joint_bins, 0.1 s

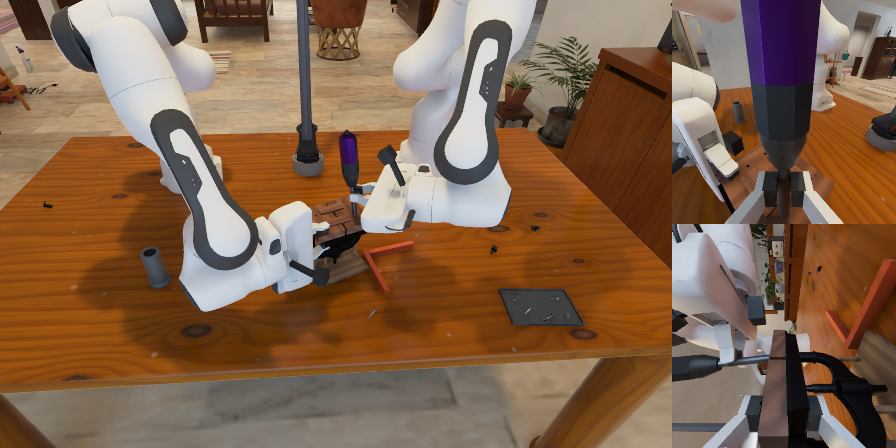R joints 4 46 18 107 72 85 -59, 497 26 133, -52 86 0, 0 0 -100, 33. L joints -14 20 24 133 68 84 31, 451 102 208, -40 -91 -14, -92 40 2, 11. Camera 1118 3 669, -78 6 -63, 7 100 1

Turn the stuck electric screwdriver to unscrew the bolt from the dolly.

128 128 128 128 128 128 128 0 127 121 129 137 143 121 124 2
